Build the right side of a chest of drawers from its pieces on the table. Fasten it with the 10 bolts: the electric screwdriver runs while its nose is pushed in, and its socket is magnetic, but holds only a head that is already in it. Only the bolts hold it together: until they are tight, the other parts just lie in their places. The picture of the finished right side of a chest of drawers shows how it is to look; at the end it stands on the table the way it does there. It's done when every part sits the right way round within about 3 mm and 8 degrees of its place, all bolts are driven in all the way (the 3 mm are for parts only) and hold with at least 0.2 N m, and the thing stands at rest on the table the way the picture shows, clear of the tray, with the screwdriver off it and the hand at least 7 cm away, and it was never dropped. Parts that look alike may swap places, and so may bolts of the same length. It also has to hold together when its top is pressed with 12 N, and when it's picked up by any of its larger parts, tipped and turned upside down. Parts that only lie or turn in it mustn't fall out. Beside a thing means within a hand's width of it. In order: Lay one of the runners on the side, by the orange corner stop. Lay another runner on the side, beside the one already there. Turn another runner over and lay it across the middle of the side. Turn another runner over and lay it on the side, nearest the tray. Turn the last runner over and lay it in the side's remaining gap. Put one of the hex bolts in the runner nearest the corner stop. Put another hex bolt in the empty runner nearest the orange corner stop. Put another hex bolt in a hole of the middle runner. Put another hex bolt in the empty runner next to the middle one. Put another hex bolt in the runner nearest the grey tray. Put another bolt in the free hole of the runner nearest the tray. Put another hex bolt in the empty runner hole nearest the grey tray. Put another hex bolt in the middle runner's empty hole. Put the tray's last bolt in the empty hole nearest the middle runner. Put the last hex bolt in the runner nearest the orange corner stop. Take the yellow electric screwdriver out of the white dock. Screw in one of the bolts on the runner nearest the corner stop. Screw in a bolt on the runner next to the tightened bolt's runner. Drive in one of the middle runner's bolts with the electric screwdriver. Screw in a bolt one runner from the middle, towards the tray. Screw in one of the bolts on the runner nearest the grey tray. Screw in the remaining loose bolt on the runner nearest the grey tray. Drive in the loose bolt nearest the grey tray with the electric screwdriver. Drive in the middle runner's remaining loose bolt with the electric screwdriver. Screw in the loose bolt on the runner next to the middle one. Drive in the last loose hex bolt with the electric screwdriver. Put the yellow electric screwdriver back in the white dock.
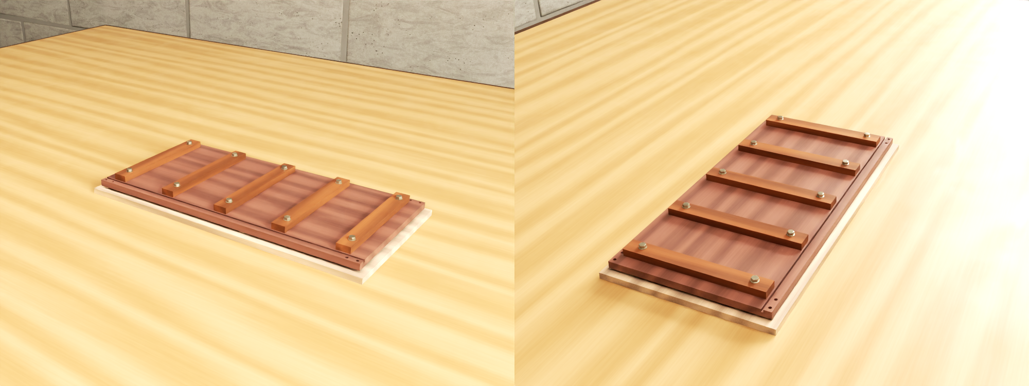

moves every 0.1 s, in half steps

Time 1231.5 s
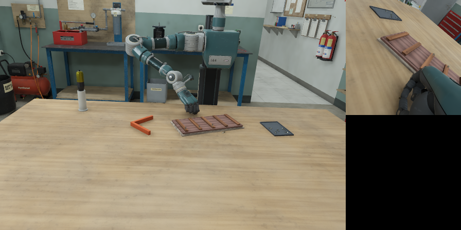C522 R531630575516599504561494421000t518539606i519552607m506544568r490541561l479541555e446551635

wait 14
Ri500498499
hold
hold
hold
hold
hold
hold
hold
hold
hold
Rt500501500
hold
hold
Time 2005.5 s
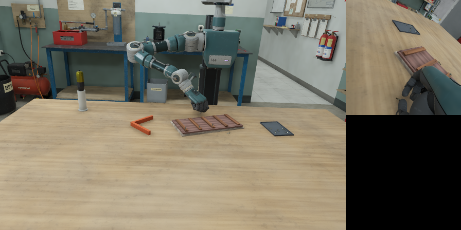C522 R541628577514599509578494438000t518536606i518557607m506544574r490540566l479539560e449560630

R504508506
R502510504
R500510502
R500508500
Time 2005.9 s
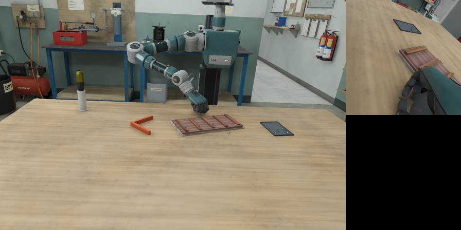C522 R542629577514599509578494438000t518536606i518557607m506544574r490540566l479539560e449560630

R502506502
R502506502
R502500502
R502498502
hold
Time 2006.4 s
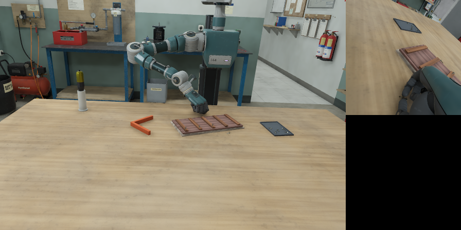C522 R541630577514599509578494438000t518536606i518557607m506544574r490540566l479539560e449561630

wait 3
Ri500499500
Rt500504500i501496500
hold
Ri500496500
Rt500503500i500496500
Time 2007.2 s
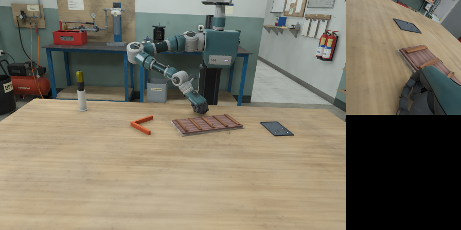C522 R541630577514599509578494438000t518540606i519554608m506544574r490540566l479539560e449561630

Rt500503500
Rt500499500i500499500
Rt500501498i500498498m500500498r500500498l500500499
Rm500500497r500500497l500500498
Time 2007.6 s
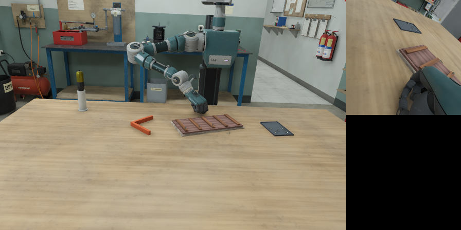C522 R541630577514599509578494438000t518539606i519553608m506544574r490540566l479539559e449561630

Rt500503499i500497499m500500497l500500497
Rm500500497r500500497
Rm500500497l500501498
Rr500501498
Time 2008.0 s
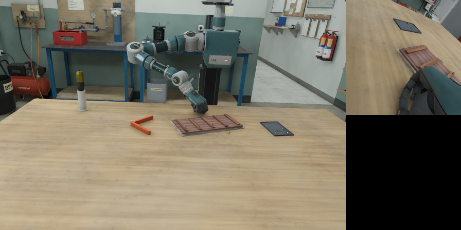C522 R541630577514599509578494438000t517540606i519552608m506544570r490541562l479539556e449561630

Rl500501499
hold
Rl500500499
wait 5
Ri501497498
hold
hold
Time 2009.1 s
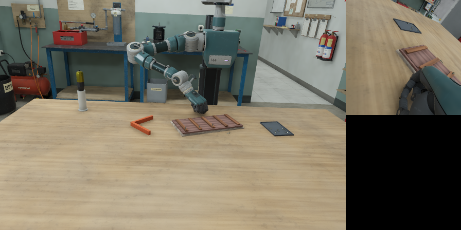C522 R541630577514599509578494438000t517540607i519552608m506544568r490541561l479540555e449561630

hold
hold
Rt501502499
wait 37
R502498502i500498498
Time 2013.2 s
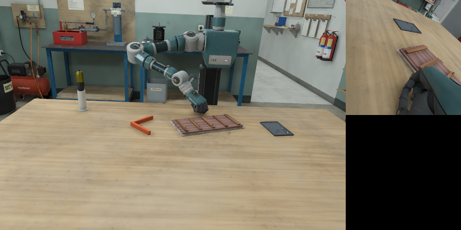C522 R541630577514599509578494438000t518540607i519552608m506544568r490541561l479540555e449561630

R502496502l500500501
R504482500496500502500i500498499m500500501r500500501
R508464493494498506500t500501499i500498499
R518446475485492513500m500500502r500499501l500500501
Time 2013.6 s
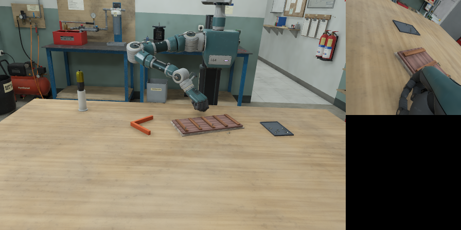C522 R542626576512599506579495438000t518539606i519552608m506544569r490541562l479540556e449560630

R533438454472486524500r500499501
R542442439460482531500i500499499
R544454435456482533500t500501500m500500501r500500501l500500501
R544466435452482531500
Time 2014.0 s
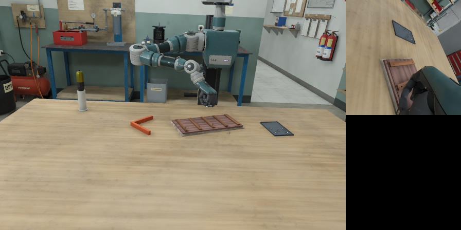C522 R549615562492598480586496450000t518539606i519552608m506544571r490541563l479540557e455561618

R542476435450480531500m500500501
R542484435450480529500
R542490435450482527500e543518451
R542498433447482524500
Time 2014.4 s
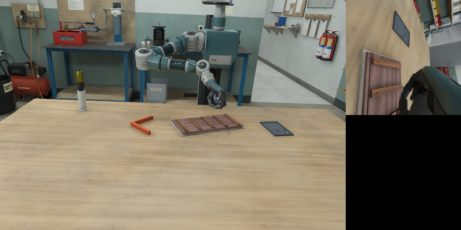C522 R556612549480585450592498461000t518540606i519553608m506543571r490541563l478540557e464564606

R540504433445482524500
R538518433447482522500
R536530433447482518500
R529540448459484513500
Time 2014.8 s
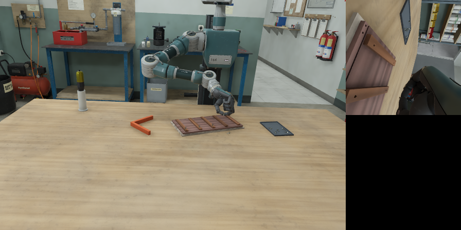C522 R564614533478554419597500474000t518540606i519553608m506544571r490541563l478540557e472572601

R518544471472490508500e518542501
R509532489486494505500
R504518498494498502500
hold
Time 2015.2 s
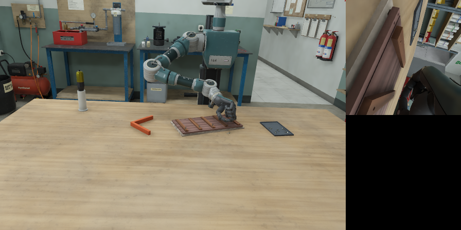C522 R566619530480546414597501478000t518540606i519553608m506544571r490541563l478540557e475578600

hold
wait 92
R502500502
R502502502
R502506504
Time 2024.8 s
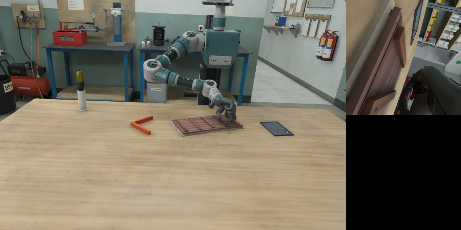C522 R566620530480546414597501477000t518540606i519553608m506544571r490541563l478540557e475579601

R500508504
R500510504
R500508502
R502506502
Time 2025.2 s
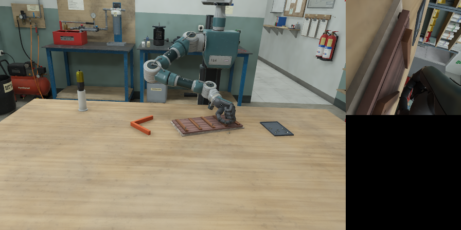C522 R565622530480546414597501477000t518540606i519553608m506544571r490541563l478540557e475580601

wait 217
R502500502
hold
R504502502
hold
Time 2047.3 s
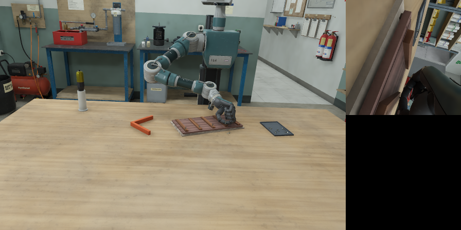C522 R566622530480546414597501477000t518540606i519553608m506544571r490541563l478540557e475580601

R502500502
hold
hold
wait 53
Rt500501499
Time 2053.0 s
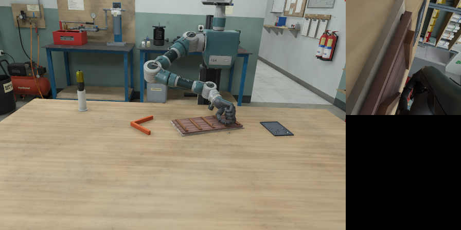C522 R566622530480546414597501477000t518540606i519552608m506544571r490541563l478540557e475580601

hold
hold
Ri500499500
hold
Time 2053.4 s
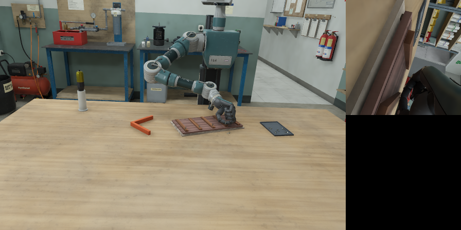C522 R566622530480546414597501477000t518540606i519552608m506544571r490541563l478540557e475580601

hold
hold
hold
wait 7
Rt500501500
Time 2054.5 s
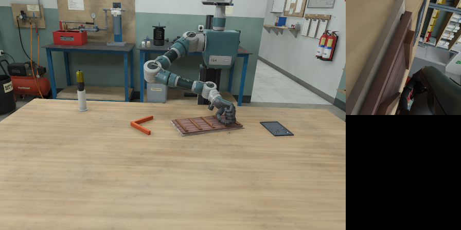C522 R566622530480546414597501477000t518540606i519552608m506544571r490541563l478540557e475580601

hold
hold
hold
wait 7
Ri500499499
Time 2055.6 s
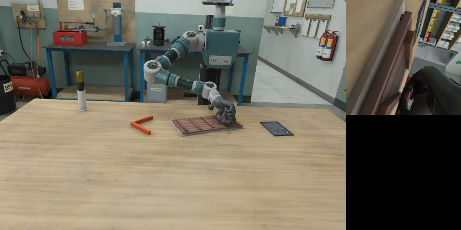C522 R566622530480546414597501477000t518540607i519552608m506544571r490541563l478540557e475580601

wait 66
R502498502
hold
hold
R500500504
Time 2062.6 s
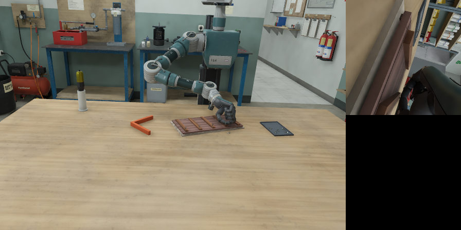C522 R566622530480546414597501477000t518540607i519552608m506544571r490541563l478540557e475580601

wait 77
R502498502
hold
hold
R502500500
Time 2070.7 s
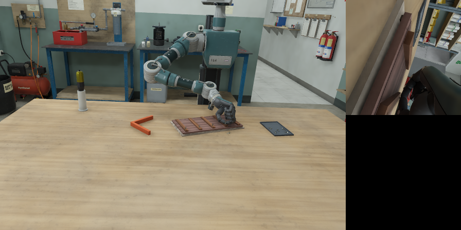C522 R566622530480546414597501477000t518540607i519552608m506544571r490541563l478540557e475580601

hold
hold
hold
hold
hold
hold
hold
hold
hold
hold
hold
hold
hold
hold
hold
hold
hold
hold
hold
hold
hold
hold
hold
hold
hold
hold
hold
hold
hold
hold
hold
hold
hold
hold
hold
hold
hold
hold
hold
hold
hold
hold
hold
hold
hold
hold
hold
hold
hold
hold
hold
hold
hold
hold
hold
hold
hold
hold
hold
hold
hold
hold
hold
hold
hold
hold
hold
hold
hold
hold
hold
R502498502
hold
R502500502
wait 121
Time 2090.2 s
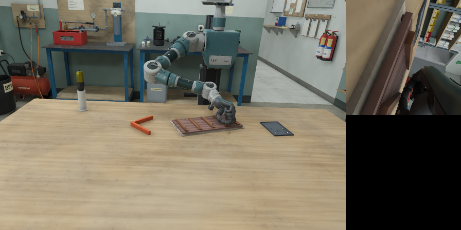C522 R566622530480546414597501477000t518540607i519552608m506544571r490541563l478540557e475580601

Rt500499500i500501500
hold
Rt500498500i500502500
Rt500495500i499506500m500500501r500500501l500500501
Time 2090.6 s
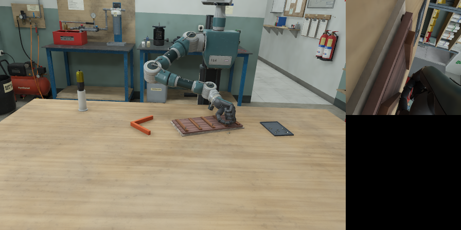C522 R566622530480546414597501477000t518538607i519554608m506544571r490541563l478540557e475580601

Rt500497500m500500502r500500502
Rl500499502
Rm500500502
R502498502r500500501
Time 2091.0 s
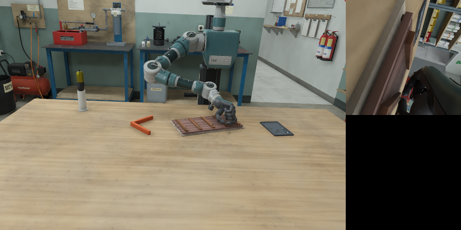C522 R566622530480546414597501477001t518536607i518559608m506544574r490541565l478539559e475580601

R500494502
R500490502
R500488500
R502486500
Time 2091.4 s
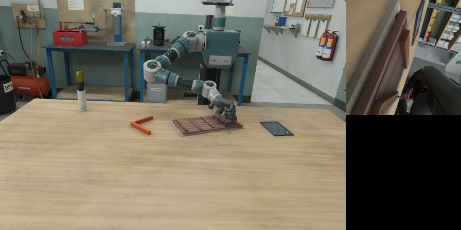C522 R565621530480546414597501477001t518536607i518559608m506544574r490541566l478539559e475580601

R502484500
R502488502
hold
hold
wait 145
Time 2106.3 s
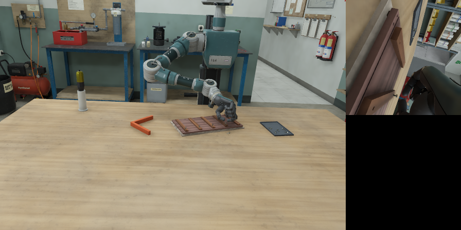C522 R566619530480546414597501477001t518536607i518559608m506544574r490541566l478539559e475579601

R502492502
R502482502e498480502
R500468502e498466502
R502456502e500454502
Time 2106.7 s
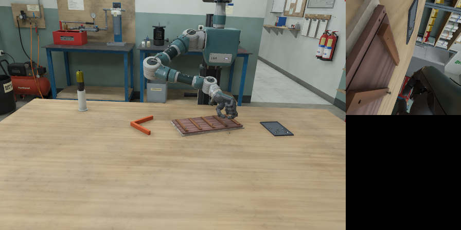C522 R565614530480546414597501477001t518536607i518559608m506544574r490541566l478539559e475575601

R502448502e500448502
R502438500e500436502
R500430502e498428502
R502426502e500424504
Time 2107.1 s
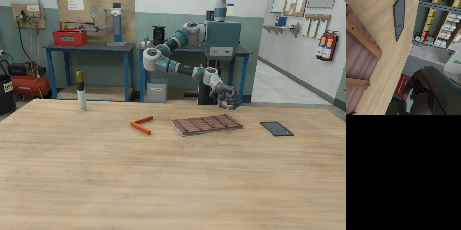C522 R565602530480546414597501477001t518536607i518559608m506544574r490541566l478539559e475563600

R502424502e503422508
R502426502e505420510
R502428502e505422514
R502436502e507428516
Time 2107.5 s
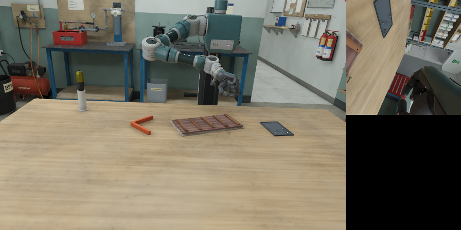C522 R565587530480546414597500478001t518536607i518559608m506544574r490541566l478539559e474549599

R502444500e507436520
R502456502e507446520
R504466502e509458521
R504480502e507472520
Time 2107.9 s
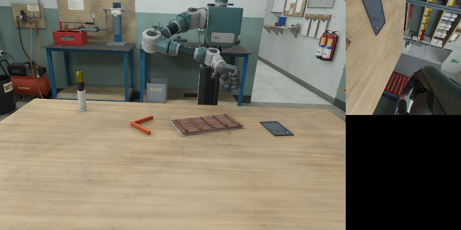C522 R565579530480546414597501477001t518536607i518559608m506544574r490541566l478539559e474540599

Re507486518
hold
hold
hold
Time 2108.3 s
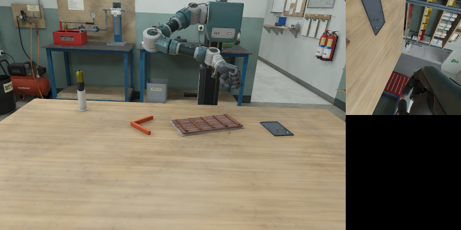C522 R566579530480546414597501477001t518536607i518559608m506544574r490541566l478539559e475538600

hold
hold
B500503500
B500511500
B500522500
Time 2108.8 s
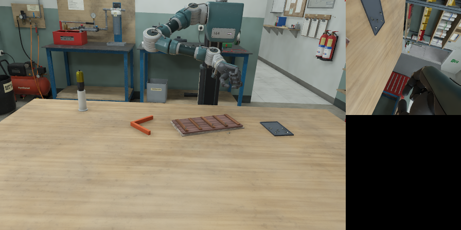C522 R566578530480546414597500477001t518536607i518559608m506544574r490541566l478539559e476538600

B500535500
B500547500
B501557500
B501563499
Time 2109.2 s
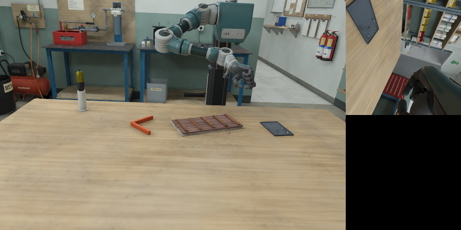C522 R584578530480546414597501477001t518536607i518559608m506544574r490541566l478539559e494538600

B501568499
B500570499
B500571500
B500568500
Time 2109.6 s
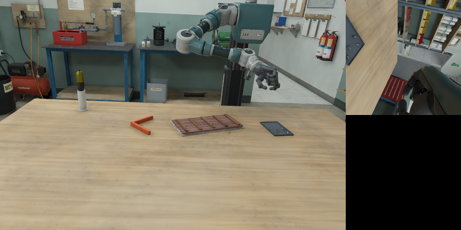C522 R612578530479546414597501477001t518536607i518559608m506544574r490541566l478539559e521538600

B501564500
B501558499
R498500502 B500550499
B500539500
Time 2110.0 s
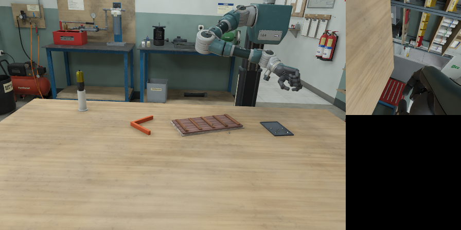C522 R636578529479546414597501477001t518536607i518559608m506544574r490541566l478539559e545538601

B500527500
B500515500
hold
hold
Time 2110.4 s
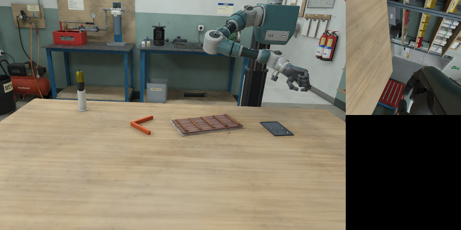C522 R643578530479546414597501477001t518536607i518559608m506544574r490541566l478539559e552538601

hold
hold
hold
hold
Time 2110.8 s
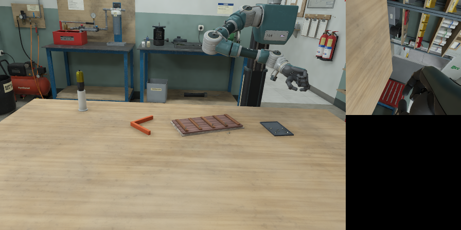C522 R643578530479546414597501477001t518536607i518559608m506544574r490541566l478539559e552538601

hold
hold
hold
hold
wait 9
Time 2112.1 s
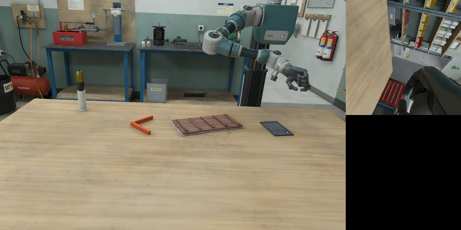C522 R643578530479546414597501477001t518536607i518559608m506544574r490541566l478539559e552538601

R502494502500502500500
R500482502504510500500
R500474502510520497500
R500478500516534493500
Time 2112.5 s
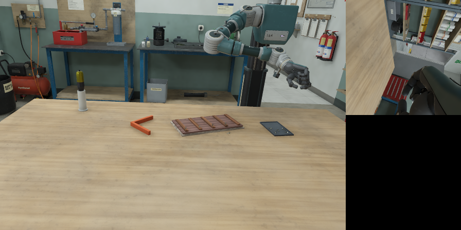C522 R642575530472550418595501468001t518536607i518559608m506544574r490541566l478539559e554537599

R498490498519546491500
R496504500523552488500
R496512500523554486500e550520475
R494518498521554483500
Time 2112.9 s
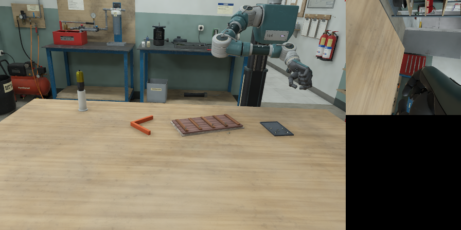C522 R640577530452565441578500437001t518536607i518559608m506544574r490541566l478539559e563541594

R494520498517554481500
R492524499517552481500
R492522499515552479500
R490526497512554477500e536524496
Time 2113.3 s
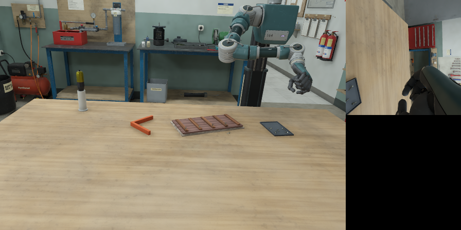C522 R638582530446578468550499413001t518536607i518559608m506544574r490541566l478539559e572547592

R490528497509554477500
R490530497506552476500
R490530501504552476500
R488532501502554476500i500499500
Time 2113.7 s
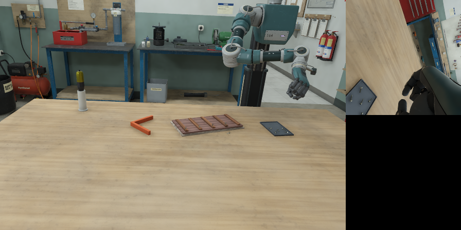C522 R636589531453588491514498401001t518536607i518559608m506544574r490541566l478539559e578552593

R488532501500554476500
R488534501496552474500
R486534501494552474500e513526515
R484536503492552474500
